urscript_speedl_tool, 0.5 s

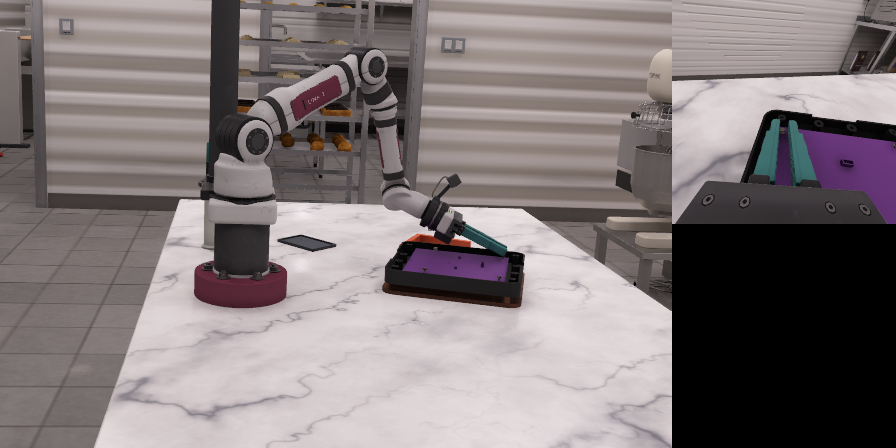R 362 439 1770, 90 41 -14, -16 1 -99, 12. Camera 498, 1 22 97, 100 -5 0

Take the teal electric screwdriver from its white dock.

speedl(in_tool([0.043, 0.018, -0.035, -0.27, 0.15, 0.41]), a=5)
rq_move(89)
